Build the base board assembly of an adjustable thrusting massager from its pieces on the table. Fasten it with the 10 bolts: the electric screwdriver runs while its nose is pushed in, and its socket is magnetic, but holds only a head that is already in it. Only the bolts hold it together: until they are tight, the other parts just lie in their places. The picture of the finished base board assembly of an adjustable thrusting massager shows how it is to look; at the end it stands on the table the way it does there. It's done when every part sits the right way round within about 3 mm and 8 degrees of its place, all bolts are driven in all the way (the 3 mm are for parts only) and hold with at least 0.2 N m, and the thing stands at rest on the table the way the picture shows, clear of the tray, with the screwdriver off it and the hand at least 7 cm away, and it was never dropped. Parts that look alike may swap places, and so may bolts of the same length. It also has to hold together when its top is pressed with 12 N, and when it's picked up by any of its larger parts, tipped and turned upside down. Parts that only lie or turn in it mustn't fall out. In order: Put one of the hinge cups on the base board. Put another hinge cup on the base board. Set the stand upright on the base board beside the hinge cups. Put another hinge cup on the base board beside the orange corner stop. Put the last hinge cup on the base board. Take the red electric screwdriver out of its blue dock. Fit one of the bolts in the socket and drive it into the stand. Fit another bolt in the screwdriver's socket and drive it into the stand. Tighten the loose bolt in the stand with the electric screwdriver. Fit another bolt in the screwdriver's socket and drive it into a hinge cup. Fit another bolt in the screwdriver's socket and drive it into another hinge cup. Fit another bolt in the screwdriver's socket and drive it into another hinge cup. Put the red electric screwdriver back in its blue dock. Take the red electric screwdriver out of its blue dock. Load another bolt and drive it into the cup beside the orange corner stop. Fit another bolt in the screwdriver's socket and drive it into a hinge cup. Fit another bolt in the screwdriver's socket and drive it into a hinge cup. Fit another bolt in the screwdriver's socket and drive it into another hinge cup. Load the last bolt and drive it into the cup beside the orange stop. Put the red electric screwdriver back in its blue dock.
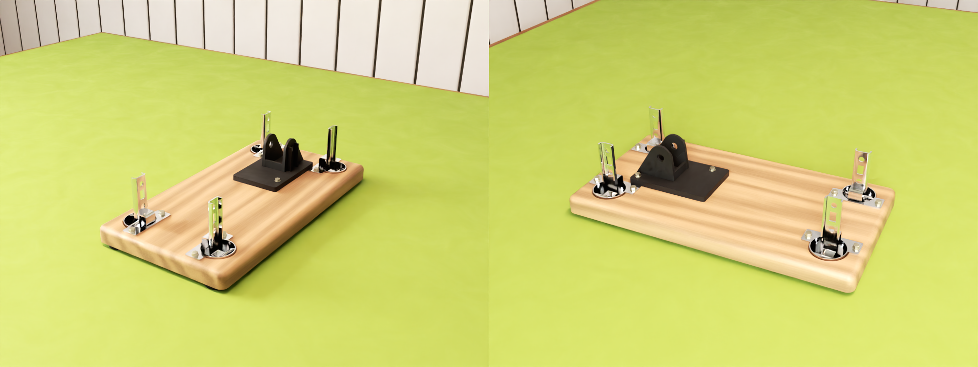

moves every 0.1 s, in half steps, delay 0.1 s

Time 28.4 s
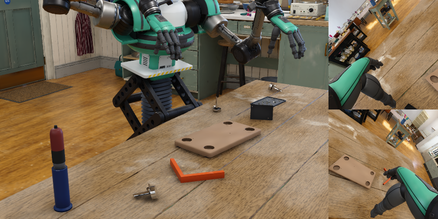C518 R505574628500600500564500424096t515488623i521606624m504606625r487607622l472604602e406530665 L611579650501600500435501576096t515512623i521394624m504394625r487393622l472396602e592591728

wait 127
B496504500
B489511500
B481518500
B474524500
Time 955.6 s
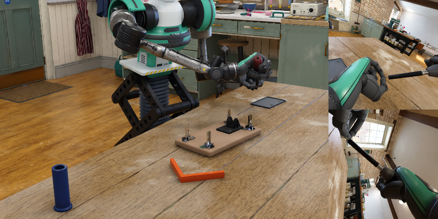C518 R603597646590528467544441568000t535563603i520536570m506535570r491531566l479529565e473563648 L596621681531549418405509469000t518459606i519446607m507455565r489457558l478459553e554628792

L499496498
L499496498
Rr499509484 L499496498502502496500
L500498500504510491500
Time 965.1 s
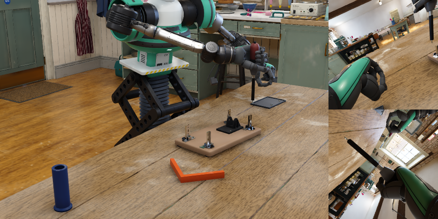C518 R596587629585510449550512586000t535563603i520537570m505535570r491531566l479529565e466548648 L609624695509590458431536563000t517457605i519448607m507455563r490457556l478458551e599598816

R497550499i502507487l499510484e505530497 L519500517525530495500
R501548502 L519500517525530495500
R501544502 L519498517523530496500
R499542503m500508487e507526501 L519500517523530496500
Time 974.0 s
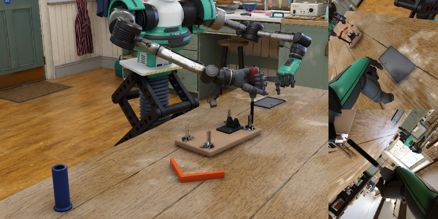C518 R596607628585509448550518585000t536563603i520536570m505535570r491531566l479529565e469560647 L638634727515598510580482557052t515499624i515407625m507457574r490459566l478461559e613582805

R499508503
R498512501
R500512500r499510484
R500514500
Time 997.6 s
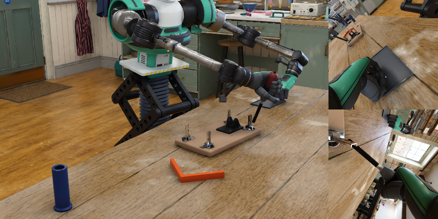C518 R605613617579543455548504588000t535563603i520537570m505535570r491531566l479529565e487561652 L631651729496600506576499565000t518459605i519446607m507455565r490458557l479459552e610588807

Rl500510483 L500488500m500500501
L500482500l500500501
L498476501
Rr499510485 L498470501m500500501
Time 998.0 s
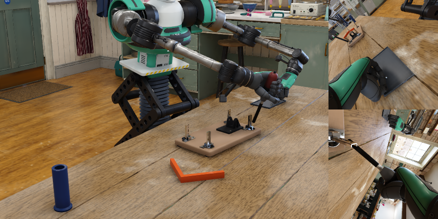C518 R605613617579543455548504588000t535563603i520537570m505535570r491531566l479529564e487561652 L631649729496600506576499565000t518459605i519446607m507455565r490458558l478459553e610588807

L498476501r500501501l500501501
L498488501498500501500
hold
Rm500508487 Lm500500501
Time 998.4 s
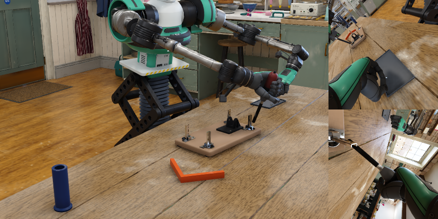C518 R605613617579543455548504588000t535563603i520537570m505535570r491531566l479529564e487561652 L631645729496600505576500565000t518459605i519446607m507456566r490459559l478460554e610586809

hold
Rr500510485
hold
Lt500499500
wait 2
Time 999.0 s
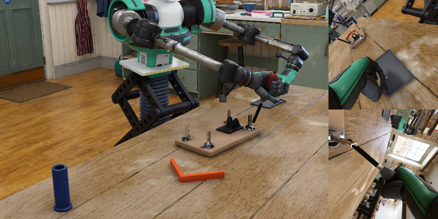C518 R605613617579543455548504588000t535563603i520537570m505535570r491531566l479529564e487561652 L631645729496600505576500565000t518459606i519446607m507456567r490459559l478460554e610586809

Rm501508488l499510484 Lt500498499
hold
Rr499510485
hold
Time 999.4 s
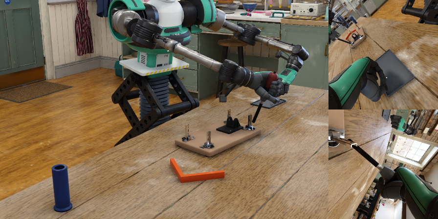C518 R605613617579543455548504588000t535563603i520537570m506535570r491531566l479529565e487561652 L631645729496600505576500565000t518459606i519446608m507456567r490459559l478460554e610586809

L498496501500498500500
Rm500508487 L496484498499494503500
L493476492498488505500
L491478484499480510500
Rm499508487r498509485 L487486477497472515500
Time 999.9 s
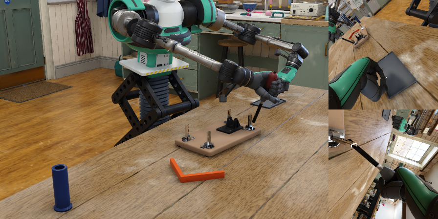C518 R605613617579543455548504588000t535563603i520537570m506535570r491531566l479529565e487561652 L630642728493600504572502570000t518459606i519446608m507456567r490459559l478460554e610586810

L483490475496468518500
L482490473496466518500
Rl500510484 L482490476498466517500
L483488478497468515500
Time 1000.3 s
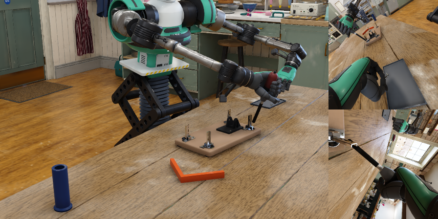C518 R605613617579543455548504588000t535563603i520537570m505535570r491531566l479529565e487561652 L626640722480598499553512584000t518459606i519446608m507456567r490459559l478460554e609586811

L484488479495468516500
L484490479496468518500
Rr499510485 L484492479496466518500
R498492501 L484492477495466516500
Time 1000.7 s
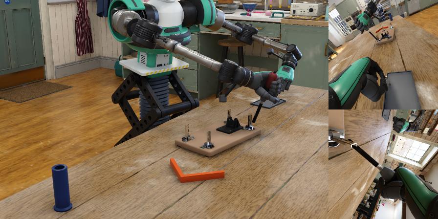C518 R605613617579543455547504588000t535563603i520537570m505535570r491531566l479529565e487561652 L622638717469595491529518594000t518459606i519446608m507456567r490459559l478460554e608586815

R498476501m500508487 L483492478495468516500e497488520
R498458501 L484490479498468517500
R497446502 L484490479498466517500
R497442502r500510485 L482490480495466516500
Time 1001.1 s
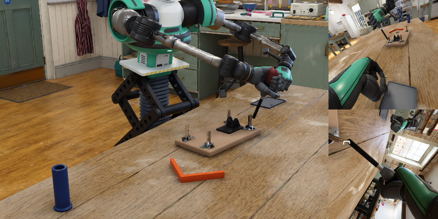C518 R605607617579543455547504588000t535563603i520537570m505535570r491531566l479529565e486558651 L618636712461590481503522597000t518459606i519446608m507456567r490459559l478460554e607585819

R499440503502500499500 L481488479495468516500
R499442507506498494500 L481488479498468517500
R499448514512494489500 L481490479498466517500
R497460520517492481500l499510484 L482490480497466515500
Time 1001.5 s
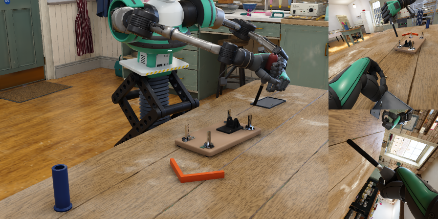C518 R605595618580542457547500588000t535563603i520537570m505535570r491531566l479529565e484551651 L614633706456584469477523594000t518459606i519446608m507456567r490459559l478460554e607582822

R497474527519490477500 L480490477495466516500
R493486529520490475500 L480490477495468516500
R494492531522490474500m501508487r499509485 L480492477498468517500
R494494531520492475500 L481492479498470517500
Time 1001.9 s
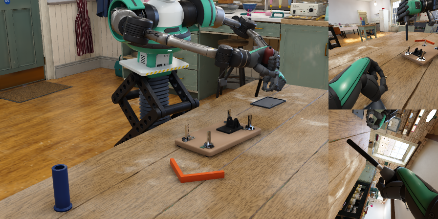C518 R604590624589532468539481590000t535563603i520537570m505535570r491531566l479529565e480557649 L610631701455578456452521585000t518459606i519446608m507456567r490459559l478460554e607579824

R497494531520492475500 L478488478495470516500e489524501
R495494532522490474500 L476490479496468518500
R494492533522490474500 L481490479498466517500
R494492531522490474500m500508487 L484490477497466515500
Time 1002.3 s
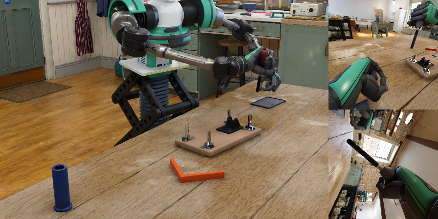C518 R604589631596519478528460587000t535563603i520537570m506535570r491531566l479529565e477567649 L606629696457571444432515572000t517459606i519446608m507456567r490459559l478460554e605583824

R496490530522490474500 L484490477497464515500t501499500
R497492531522490474500r498510485e511538512 L484490477496464518500
R500496537520490475500 L482490476496466518500i501502499
R503504542518492478500m499508488 L478492478498466517500t500498499
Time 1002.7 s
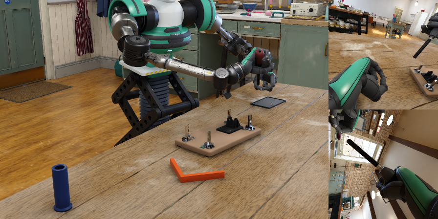C518 R603587638599503487512443581000t535563603i520537570m506535570r491531566l479529564e478576652 L603626690464564433415507552000t518459606i519446608m507456567r490459559l478460554e595600822

R506516543511496487500 L477490476497468515500i500502499e445564460
R508524542505498493500 L478486473497470515500
R508526535 L481480471499480510500
R507524528 L486476471
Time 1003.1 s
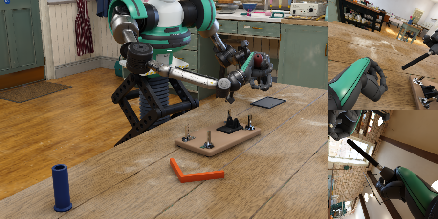C518 R605590646599494490504436577000t535563603i520537570m505535570r491531566l479529564e480583655 L599624685473559424405497532000t518459606i519446608m507456567r490459559l478460554e584614814

R504514516r499510485 L492482482500498500500
hold
L498498501
hold
hold
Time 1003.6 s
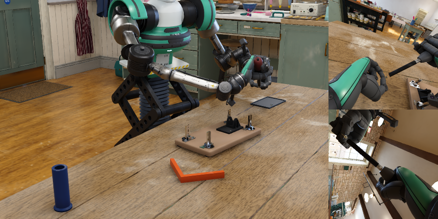C518 R605593649599493490504436577000t535563603i520537570m505535570r491531566l479529564e481586656 L597621682474559424405497530000t518459606i519446608m507456567r490459559l478460554e582617808

Rm500508487l500510483
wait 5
Rr500510485
hold
hold
hold
Rl499510484
Rr499510485
hold
R499496503498496497500 L500500500500504504500
R498492505497490490500 L500500500503508510500
R499490507496486484500 L503498501504514516500
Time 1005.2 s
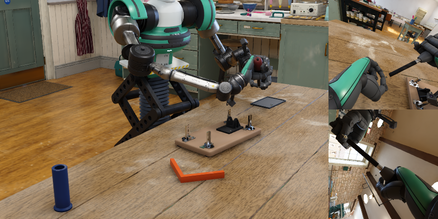C518 R605592649599491492501437578000t535563603i520537570m505535570r491531566l479529564e481586656 L597621682471559424405494532000t518459606i519446608m507456567r490459559l478460554e582617808

R499488507495482480500 L504498500505520520500
R499488507496484481500l500510484 L504498500505518520500
R501490506497488486500m501508488r498510485 L503498501503514514500
R500494504498492492500 L499498503502508508500
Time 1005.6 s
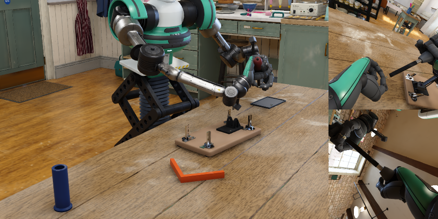C518 R605590651597478504483441579000t535563603i520537570m505535570r491531566l479529564e490586660 L598621682455557431411481542000t518459606i519446608m507456567r490459559l478460554e589612808

hold
hold
Rm500508488
R500498500
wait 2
Rr499510485
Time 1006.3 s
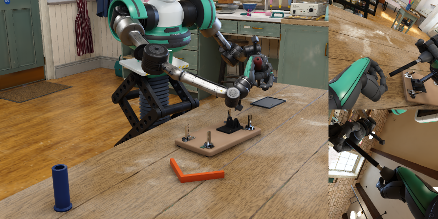C518 R605590652597475506480442579000t535563603i520537570m505535570r491531566l479529564e494586662 L597621682452556432413479544000t518459606i519446608m507456567r490459559l478460554e591611808

Rm499508488
hold
hold
Rl499510484
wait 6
Li501503498
Rm500508487 L498498501503494501500t501497499m500500499
Rl500510484 L498498501503488501500r500499499l501499499
L496498500504480500500i500504498m500500498r500499498
Ri502508487 L495496498505472502500l500499499
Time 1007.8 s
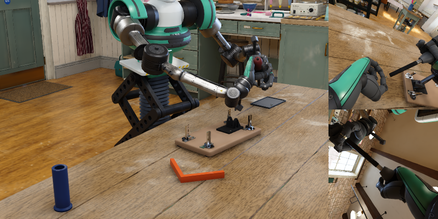C518 R605590652597475506480442579000t535563603i520537570m505535570r491531566l479529564e494586662 L597621682455557431411478540000t518459606i519446608m507456566r490458559l478460554e590612807

L495494498508468502500l500500499e478524473
L496496500508468502500t500497498
L497496499505470502500
L495496498505474502500
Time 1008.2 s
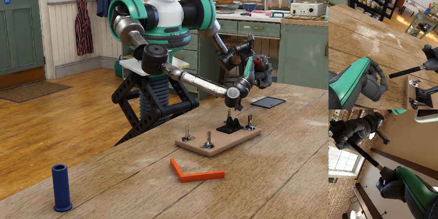C518 R605590652597475506480442579000t535563603i520537570m505535569r491531566l479529564e494586662 L597620682470560426405475519000t518459606i519447608m507456565r490458558l478459552e585617802

L496496498504482500500
L497496495503490501500
Ri501508487 L498496497
L499496498500498500500
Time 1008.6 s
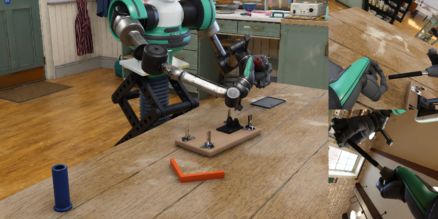C518 R605590652597475506480442579000t535563603i520537570m505535570r491531566l479529564e494586662 L597620681480561424404474505000t518459606i519447608m507456565r490458558l478459552e581620797

Rm501508488 L499494498
L498494497
L497498499499508494500
Rr499510485 L498498501496514489500
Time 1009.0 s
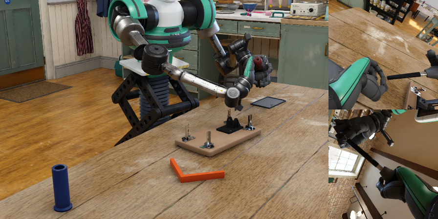C518 R605590652597475506480442579000t535563603i520537570m506535570r491531566l479529564e494586662 L597619680480561424404474504000t518459606i519447608m507456565r490458558l478459552e581620795

Rm500508488 L501498502494518485500
L500498500493520483500
L502500499493514476500i501503498
Rl499510484 L502500499492506470500
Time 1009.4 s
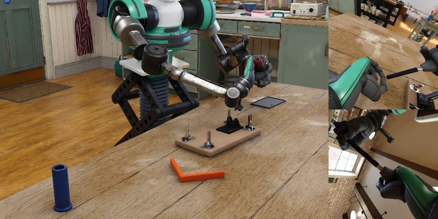C518 R605590652597475506480442579000t535563603i520537570m506535570r491531566l479529564e494586662 L597619680477561424403484516000t518459606i519447608m507456565r490458558l478459552e584618800

Rm499508488 L500498500492498465500e489504513
L498498501492492465500
L500500500497502486500
Rl500510484 L502500499501516511500
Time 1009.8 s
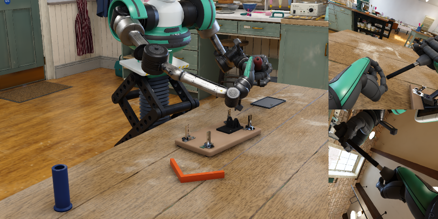C518 R605590652597475506480442579000t535563603i520537570m505535570r491531566l479529564e494586662 L597619680492561421402508517000t518459606i519447608m507456565r490458558l478459552e582619804

L504498500505524525500
L504498500507524528500e550462511
Ri501508487 L502498499507524528500
L502496499507524528500
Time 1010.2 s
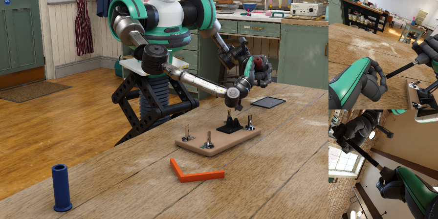C518 R605590652597475506480442579000t535563603i520537570m505535570r491531566l479529564e494586662 L597619680473561425405495531000t518459606i519447607m507456565r490458558l478459552e589613806

Rl499510484 L503498501508524526500
L503496501506520522500
L500496500500504504500
Rm500508488 L497498499497488486500
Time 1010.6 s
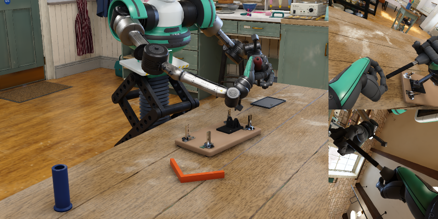C518 R605590652597475506480442579000t535563603i520537570m505535570r491531566l479529564e494586662 L597619680450557434414476545000t518459606i519447607m507456565r490458558l478459552e596607806

L495498498494480478500
L495498498492478474500
L496496500492480474500
L496496500494482478500
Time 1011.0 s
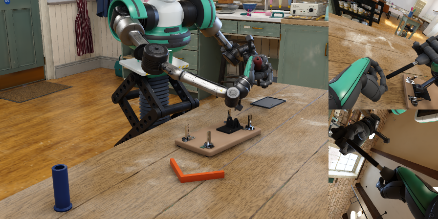C518 R605590652597475507480442579000t535563603i520537570m505535570r491531566l479529564e494586662 L597619679466560427407489535000t518459606i519447607m507456565r490458558l478459552e591611806

L497496499497488486500
hold
L497498499499498498500
hold
